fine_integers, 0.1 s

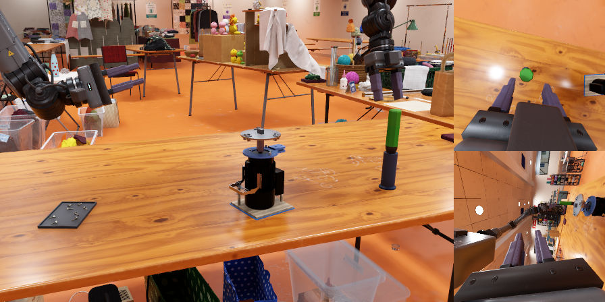R 190 -202 1115, 29 93 24, 29 15 -94, 24. L 400 455 1027, 33 -8 -94, -24 -97 0, 57. Base. Camera 1160 -602 1236, -79 53 -29, 56 83 -1
19012,-20169,111513,-13408,490,-4539,2418,39961,45489,102690,30321,-3739,5370,5671,0,0,0

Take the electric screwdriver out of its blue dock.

19048,-20224,111531,-13416,492,-4547,2418,40602,46259,101390,30341,-3710,5379,5671,8,-19,0
